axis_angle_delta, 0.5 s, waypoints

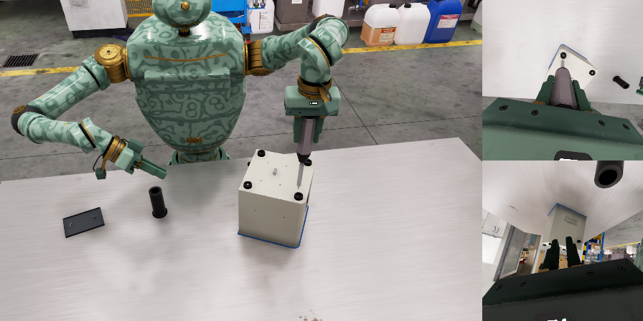R 503 -71 974, 7 80 -60, -91 -19 -37, 14. L 586 292 1141, -1 0 -100, -9 -100 0, 33. Base. Camera 1255 89 1667, -75 6 -66, 8 100 0

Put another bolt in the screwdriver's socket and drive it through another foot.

right position: 0.0 -11.4 -5.0; rotation: -0.80 -0.36 0.49 26.8; gripper: 1.9
left position: 0.0 0.2 -0.4; rotation: 0.97 0.19 0.14 0.2; gripper: 2.3
